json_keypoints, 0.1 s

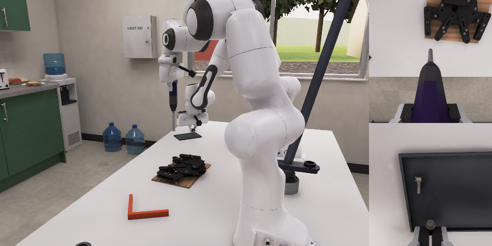R 555 -549 30, 0 0 -100, 74 67 0, 3. L 505 -113 357, 2 0 -100, 0 100 0, 34. Camera 17 1080 545, 33 -91 -26, -94 -34 -1
{"right": {"points": [555.3, -548.9, 150.3, 546.7, -556.8, 30.3, 563.6, -541.6, 30.3]}, "left": {"points": [502.5, -113.1, 476.9, 504.9, -86.4, 356.9, 504.8, -140.3, 357.0]}}

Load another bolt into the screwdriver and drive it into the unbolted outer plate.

{"right": {"points": [554.4, -548.7, 187.1, 546.9, -553.5, 67.0, 561.9, -540.3, 67.2]}, "left": {"points": [502.3, -113.0, 478.3, 504.8, -91.4, 358.2, 504.7, -135.3, 358.4]}}
